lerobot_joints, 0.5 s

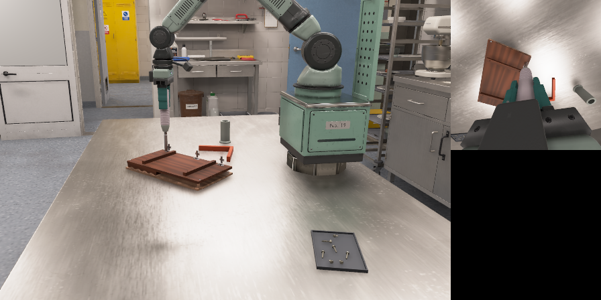R joints 15 41 1 97 -1 42 0, 499 -157 196, 1 0 -100, -24 -97 0, 32. Camera 513 1210 443, -16 -94 -29, -99 16 0
{"j1.pos": 15.0, "j2.pos": 40.7, "j3.pos": 1.0, "j4.pos": 96.8, "j5.pos": -1.0, "j6.pos": 42.0, "j7.pos": 0.1, "grip.pos": 34}

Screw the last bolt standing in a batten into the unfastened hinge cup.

{"j1.pos": 14.9, "j2.pos": 40.7, "j3.pos": 1.0, "j4.pos": 97.0, "j5.pos": -1.0, "j6.pos": 41.8, "j7.pos": 0.2, "grip.pos": 0}
